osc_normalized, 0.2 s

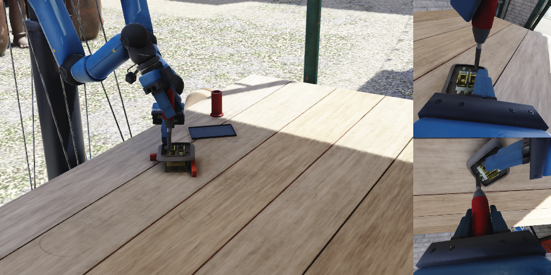R 636 -279 190, 48 7 -88, -16 99 -1, 38. L 580 -249 87, 44 -80 -41, -87 -49 1, 0. Base. Camera 1514 -1475 740, -50 77 -39, 84 54 -2

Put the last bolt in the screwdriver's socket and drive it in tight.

[0.002, 0.001, -0.004, -0.005, 0.004, 0.002, 0.40, 0.000, 0.000, 0.000, 0.000, 0.000, 0.000, 1.00, 0.000, 0.000, 0.000]
